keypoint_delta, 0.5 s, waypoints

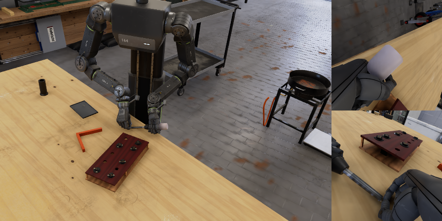R -113 1030 1291, 36 93 -8, -22 0 -97, 0, tips 15 33 90, 17 43 91, 6 37 55, -8 36 48, -18 35 44. L 19 974 1205, -19 -11 -97, -39 -90 18, 0, tips 30 -55 85, 17 -31 59, 5 -29 59, -8 -26 55, -18 -25 53. Base. Camera 1787, 4 57 82, 100 -8 0

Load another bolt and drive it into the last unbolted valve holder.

R500500501501501499501500499t500504498i500497498m500500501r500500500l500500500 L491500502501501501501501501t498497498i501492487m500492490r499491489l499492485 B500500500
